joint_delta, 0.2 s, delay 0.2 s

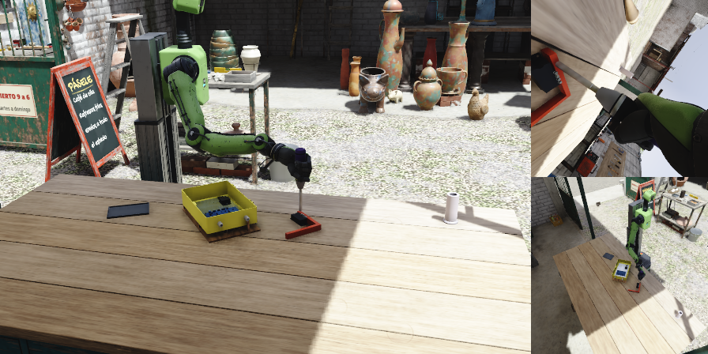R joints 28 44 64 -25 -53, 633 -659 937, 32 -94 -15, 93 34 -14, 0, tips 37 65 102, 19 35 72, 6 34 71, -9 30 67. Torso joints 638. Base. Camera 793 -2315 1590, -16 92 -37, 99 16 -3

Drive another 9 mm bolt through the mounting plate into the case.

R546496433523475500t497506497i502511483m501509485r499511484 B500500500
